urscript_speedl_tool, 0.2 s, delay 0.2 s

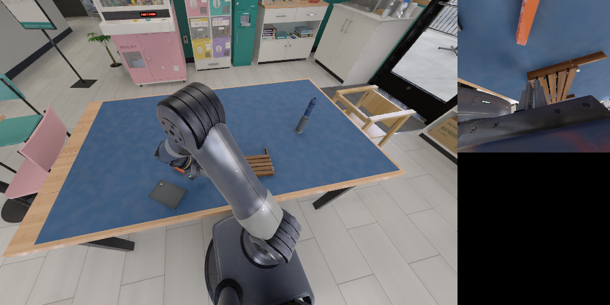R -99 634 352, 58 81 5, -9 0 100, 6. Base. Camera 687, 0 80 60, 100 0 0

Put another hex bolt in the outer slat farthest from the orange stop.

speedl(in_tool([-0.011, 0.008, 0.018, 0.00, 0.00, 0.00]), a=5)
rq_move(243)
set_base([0.000, 0.000, 0.00])
